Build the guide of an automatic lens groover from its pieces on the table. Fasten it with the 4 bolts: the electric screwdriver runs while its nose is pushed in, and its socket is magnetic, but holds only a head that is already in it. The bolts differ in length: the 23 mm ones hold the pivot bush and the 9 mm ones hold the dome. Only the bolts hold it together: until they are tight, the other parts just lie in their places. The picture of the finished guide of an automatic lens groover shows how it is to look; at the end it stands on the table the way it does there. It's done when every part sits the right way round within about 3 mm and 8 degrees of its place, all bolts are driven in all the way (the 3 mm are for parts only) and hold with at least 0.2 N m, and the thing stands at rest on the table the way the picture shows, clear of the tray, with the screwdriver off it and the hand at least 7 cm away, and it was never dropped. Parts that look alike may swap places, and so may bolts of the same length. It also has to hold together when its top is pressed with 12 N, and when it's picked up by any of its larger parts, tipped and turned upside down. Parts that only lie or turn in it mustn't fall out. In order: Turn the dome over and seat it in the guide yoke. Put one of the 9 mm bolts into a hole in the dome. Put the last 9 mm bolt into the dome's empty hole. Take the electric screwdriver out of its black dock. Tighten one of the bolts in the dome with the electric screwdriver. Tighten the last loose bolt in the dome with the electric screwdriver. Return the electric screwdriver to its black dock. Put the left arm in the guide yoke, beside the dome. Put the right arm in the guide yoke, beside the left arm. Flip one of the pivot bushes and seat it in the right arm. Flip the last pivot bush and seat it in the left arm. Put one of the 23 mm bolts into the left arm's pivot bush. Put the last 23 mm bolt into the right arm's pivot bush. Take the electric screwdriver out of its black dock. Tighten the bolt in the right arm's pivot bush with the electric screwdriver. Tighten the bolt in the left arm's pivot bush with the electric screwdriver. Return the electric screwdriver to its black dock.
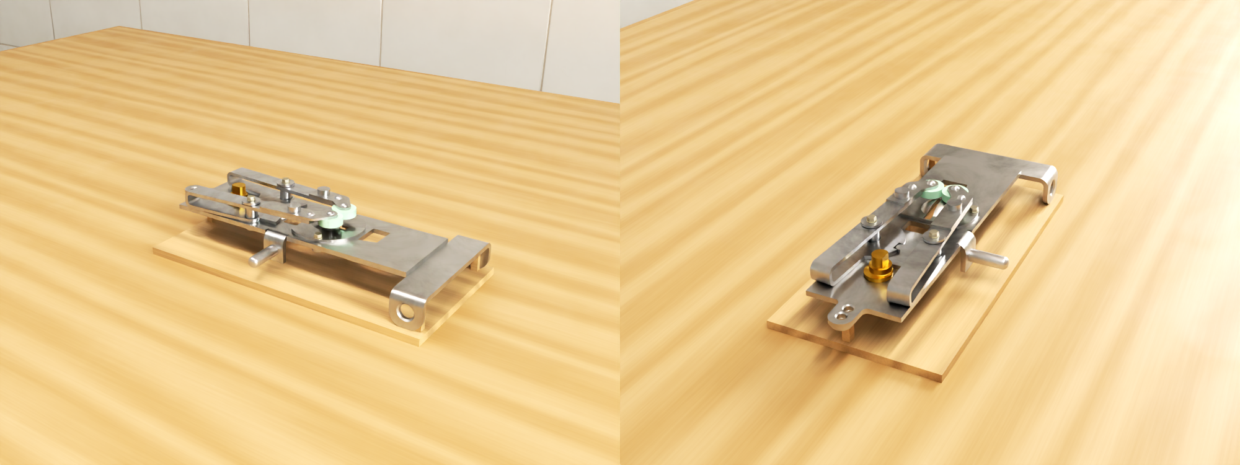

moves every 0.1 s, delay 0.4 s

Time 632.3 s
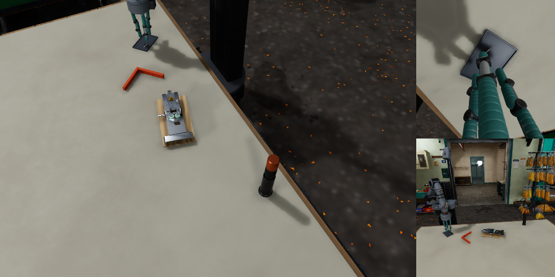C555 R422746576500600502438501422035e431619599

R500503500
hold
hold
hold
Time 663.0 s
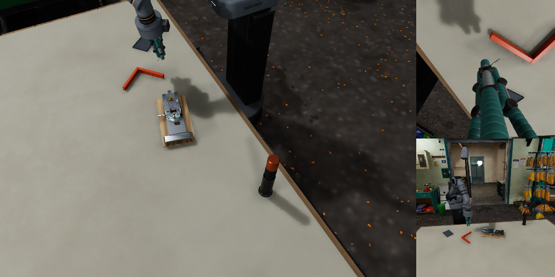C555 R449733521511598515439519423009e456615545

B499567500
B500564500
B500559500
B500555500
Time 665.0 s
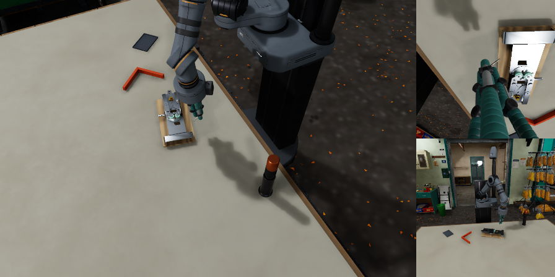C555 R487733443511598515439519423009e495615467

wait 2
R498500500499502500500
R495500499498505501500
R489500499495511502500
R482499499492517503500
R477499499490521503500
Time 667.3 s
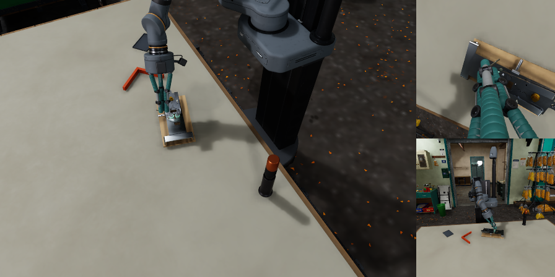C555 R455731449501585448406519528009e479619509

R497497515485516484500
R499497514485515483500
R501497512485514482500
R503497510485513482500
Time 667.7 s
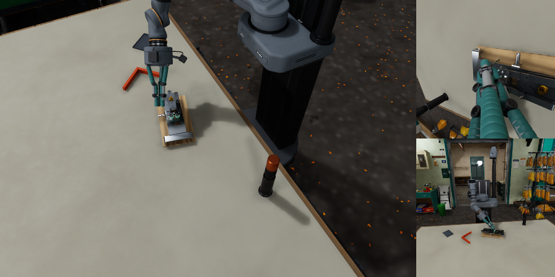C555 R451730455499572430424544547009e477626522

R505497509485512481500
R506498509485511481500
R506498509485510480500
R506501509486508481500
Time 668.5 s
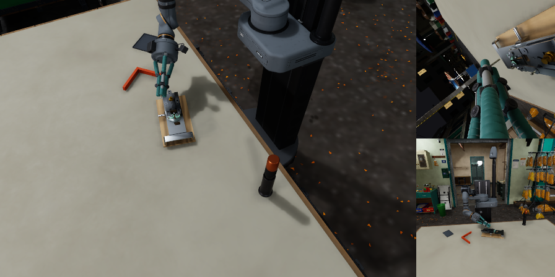C555 R453727465494539408478589540009e469642537

R500515500
R500509500
hold
hold
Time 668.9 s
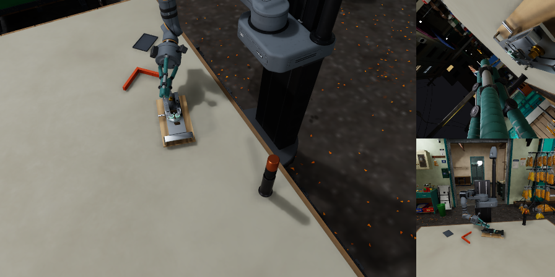C555 R454732468494525403501597525009e465655540

hold
hold
hold
hold
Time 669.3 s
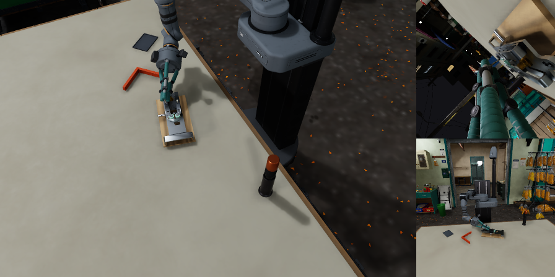C555 R454737468494525403502597525009e464659540

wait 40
R500501501
R500502502
R500502502
hold
hold
hold
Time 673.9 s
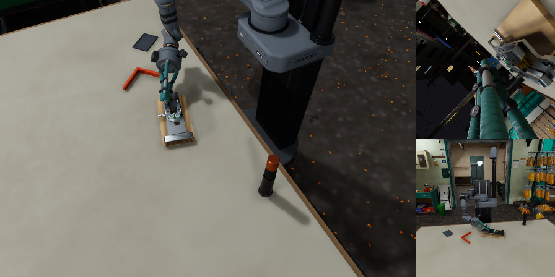C555 R454737468494526403502597525009e464659540

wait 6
R500501500
R500503500
R500504500
R500503500
hold
hold
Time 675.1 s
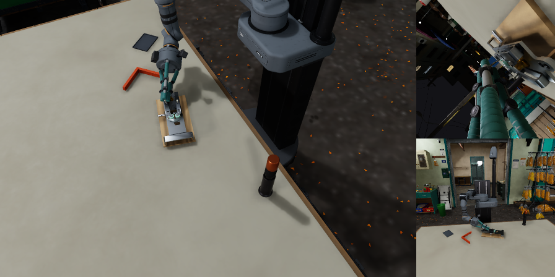C555 R454738468494525403502597525009e464660540

hold
hold
hold
hold
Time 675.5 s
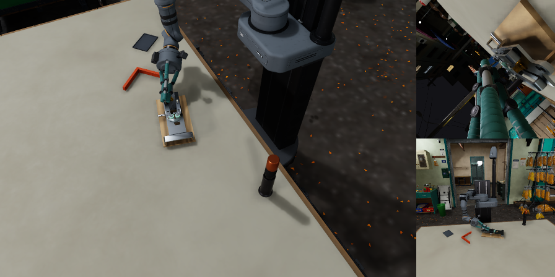C555 R454739468494525403501597525009e464661540

R500500501498500501500
R500501501497501501500
R500501502494501500500
R500500502492500500500
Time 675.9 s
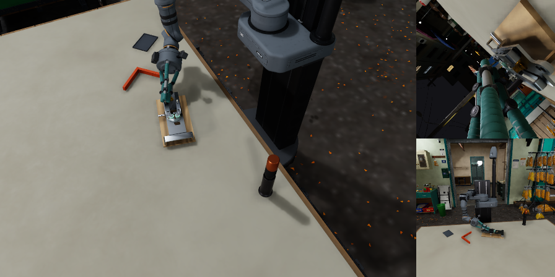C555 R454739468494525403501597525009e464661540

R500501503490500501500
R500501503489500501500
R500501503489500501500
R500501503490500501500
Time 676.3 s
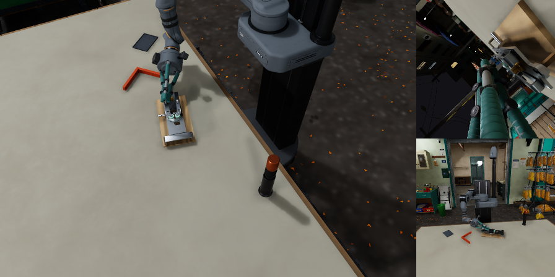C555 R455739468493521402501598521009e464665541

R500500502492501501500
R500500501495501500500
R500500500497500500500
hold
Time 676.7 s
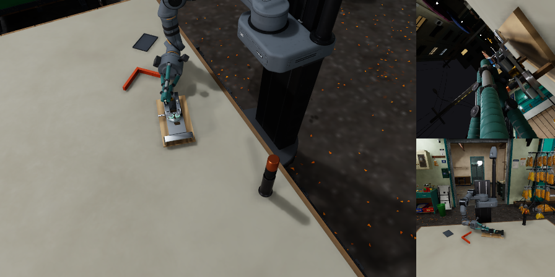C555 R455739470494503400500600503009e464677544

hold
hold
hold
R501501500
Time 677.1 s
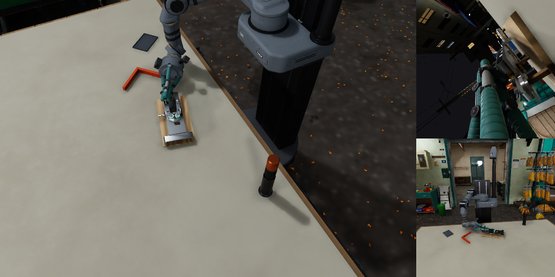C555 R455739470493496400499600496009e466683545

R500502500
R500504500
R500504500
R500503500
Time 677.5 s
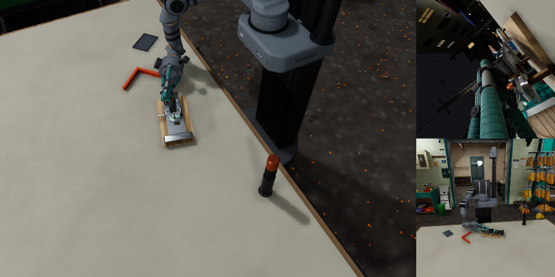C555 R455739470493496400499600496009e466683545

hold
hold
hold
hold
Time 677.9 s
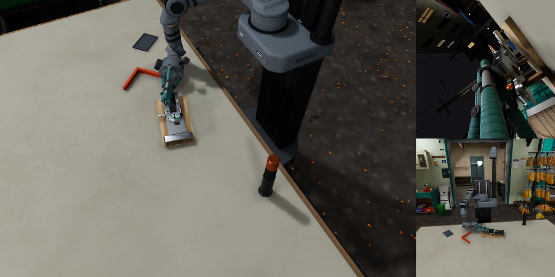C555 R455741470493496400499600496009e466685545

hold
hold
hold
hold
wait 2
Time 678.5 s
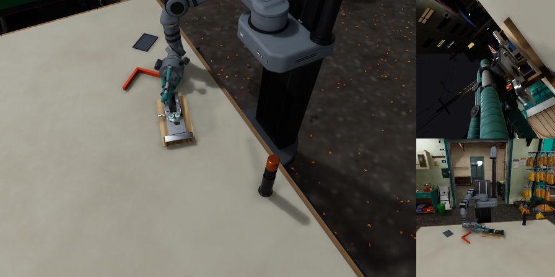C555 R455741470493496400499600496009e466685545

hold
hold
hold
hold
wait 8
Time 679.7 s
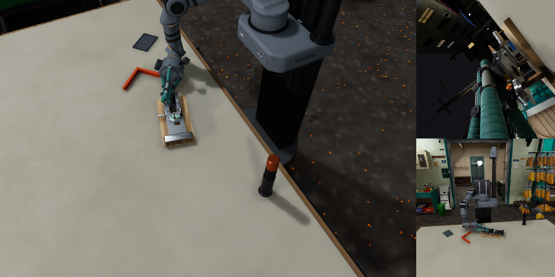C555 R455741470493496400499600496009e466685545

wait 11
R500500500500500500514
R500500500500500500506
hold
hold
hold
R500499502
R500497504500500500506
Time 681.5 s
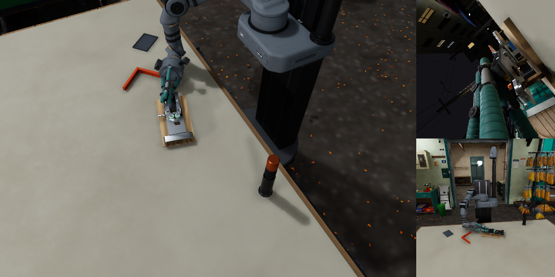C555 R455741470493496400499600496015e466685545

R501494510
R501492515500500500509
R501492516
R501493513
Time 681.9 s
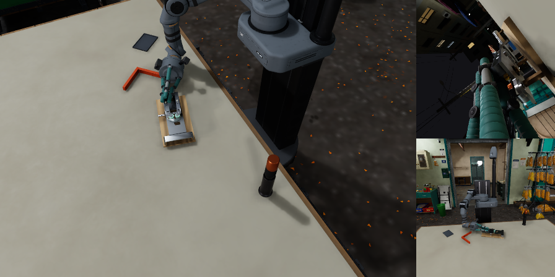C555 R455741471493496400499600496015e466685545

R501496507
hold
hold
hold
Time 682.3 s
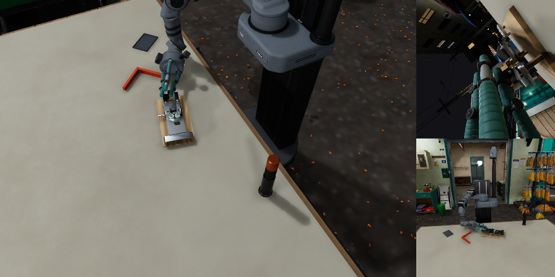C555 R455738476493496400499600496026e466682550

hold
hold
hold
hold
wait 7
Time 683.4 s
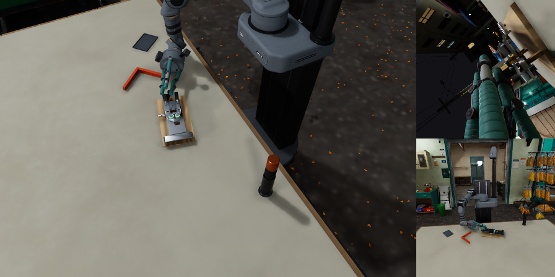C555 R455737478493496400499600496025e466681552

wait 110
R500498500
R500493500
R502487497501498500504
R505482491503495499500
R510481483505490498511
R516484473507484497500
R521487466508480496511
R523490462507477495500
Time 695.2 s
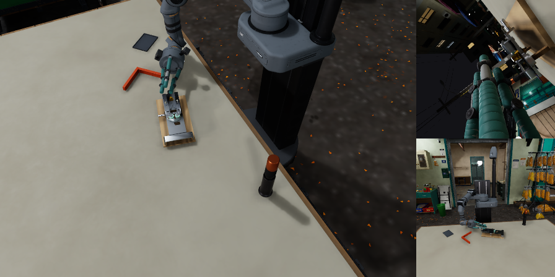C555 R456734477494497400499600497026e466677552

R524491462505476494508
R524491463503476494500
R525489465504477495500
R527490467508479498500
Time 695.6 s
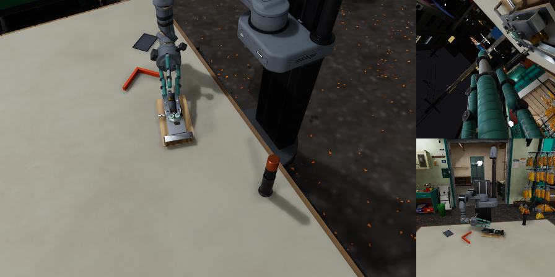C555 R462727467515506401503600507044e463664542

R528490470511480501503
R529489472512480502500
R529489473513480502500e510482458
R529490474513479502500
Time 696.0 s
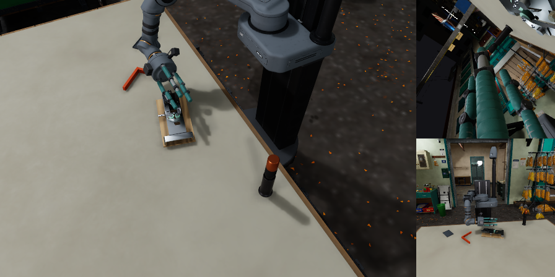C555 R471723452546510412507599515052e459661523

R529490474513480503500
R528490474514482505500
R527489475514484509500
R526489476514485512500
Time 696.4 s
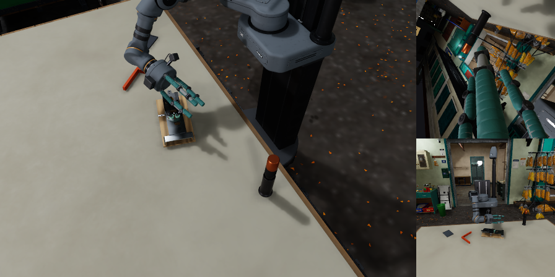C555 R486718438573525437498594535055e461652504

R525489475515485514500
R525489474514486514500
R525487473513487515500
R526484472511489518500
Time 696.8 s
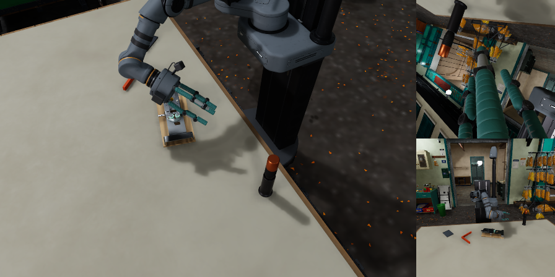C555 R498713427584542467478583551055e468645485

R526482469508492521500e541485465
R526481468507493523500
R526481468505494523500
R528483466502496523500
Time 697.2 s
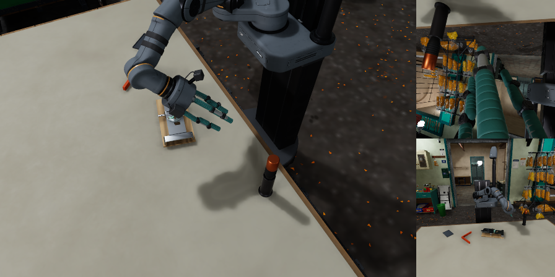C555 R509708416577564496450563559055e480638465

R530488467499497523500
R532492468496499522500
R533494468493500520500
R532495469492501519500
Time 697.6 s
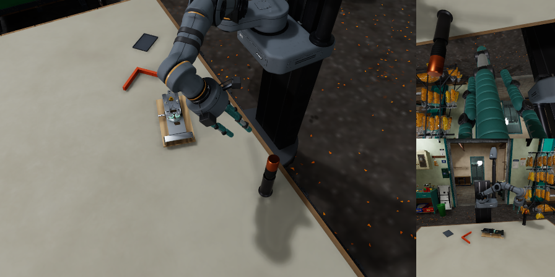C555 R520700402551585512427536558055e499631450

R528495473493501517500
R520497481495500512500
R511498488496500507500
R503499495498500503500
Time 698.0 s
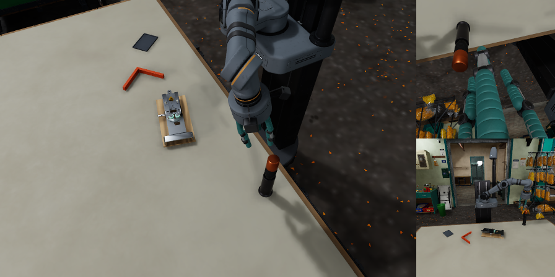C555 R534696388520598508418513555055e520628441

hold
hold
hold
hold
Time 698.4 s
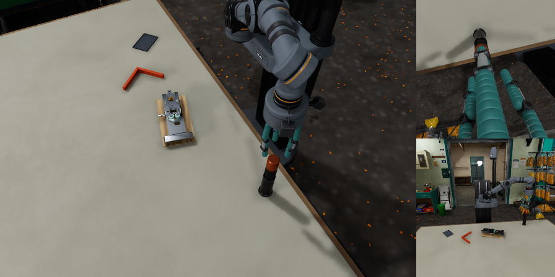C555 R543694379501600500417501556055e534628437

hold
hold
hold
hold
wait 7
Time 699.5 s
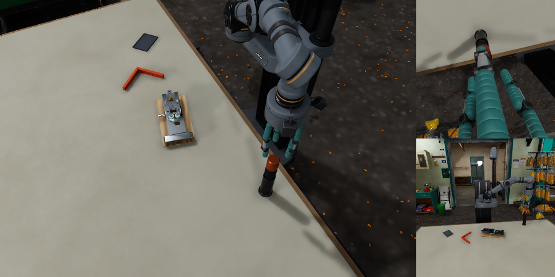C555 R543694379501600500417501555055e534628437

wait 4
R500503500
R501508500
R501517500
R500526499
R499531499
R500531500
R500527500
R500522500
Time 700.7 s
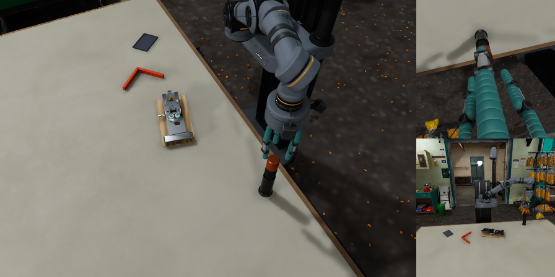C555 R544696379501600500417501555055e534629437

R500516500
R500510500
R500505500
hold
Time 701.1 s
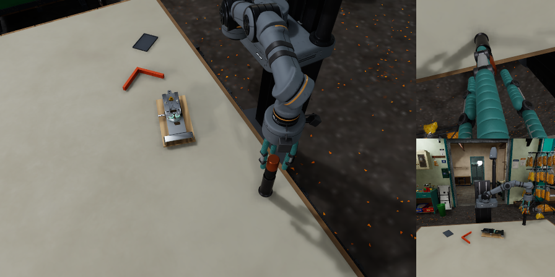C555 R544711379500600500417500555055e533635437

hold
R500500500500500500469
hold
hold
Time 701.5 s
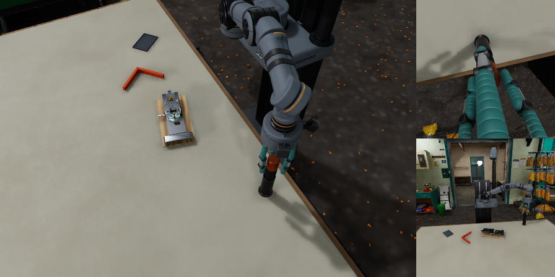C555 R544716379501600500417501555055e533637437

hold
hold
hold
hold
hold
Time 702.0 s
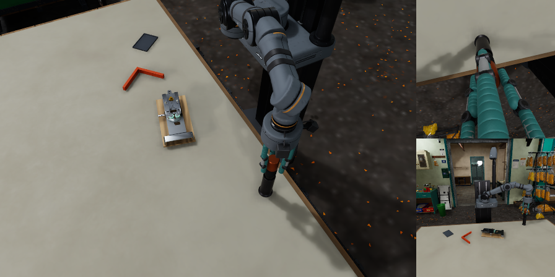C555 R544716378501600500417501555040e533638437

hold
hold
hold
hold
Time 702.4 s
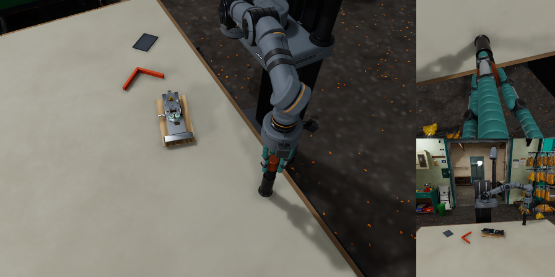C555 R544716378501600500417501555036e533637437

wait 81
R500497500
R500491500
R500479500
R500467499
R500460499
R500502500
hold
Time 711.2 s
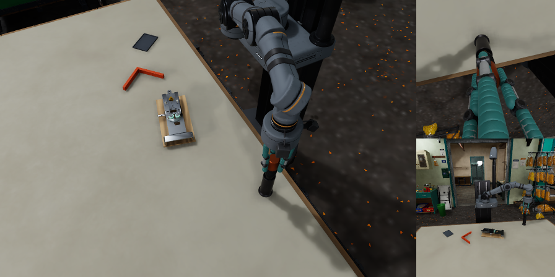C555 R544715379501600500417500555035e533637437

hold
hold
hold
R500498501
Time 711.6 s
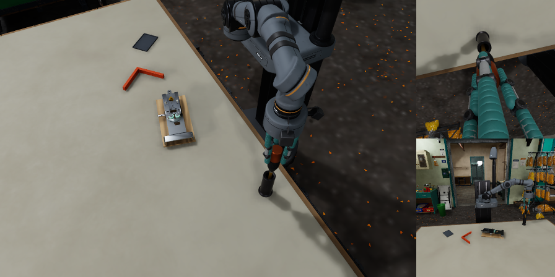C555 R544705378501600499417501555035e533632437

hold
R500499500
hold
hold
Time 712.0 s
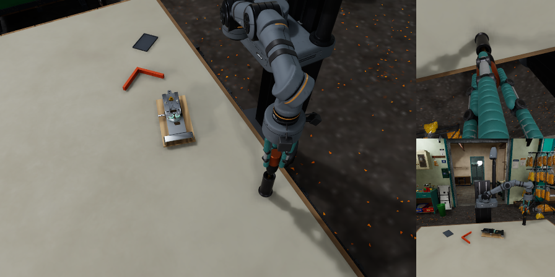C555 R544708378501600500417501555035e533633437

hold
hold
hold
hold
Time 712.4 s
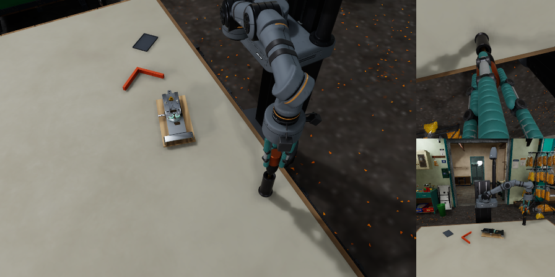C555 R544708378501600500417501555035e533633437

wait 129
R500494500
R500487500
R500476501
R501466501
R499461502
R496462505
